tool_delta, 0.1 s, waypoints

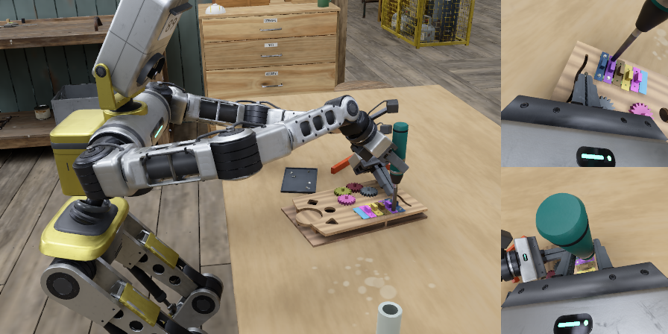R 321 531 1090, 69 70 19, 26 0 -96, 33. L 334 647 1174, 39 63 -67, -86 1 -51, 2. Base. Camera 691, -2 43 90, 100 4 0

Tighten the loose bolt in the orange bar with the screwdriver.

R497500503500499500468 L498500502500499500498 B500500500
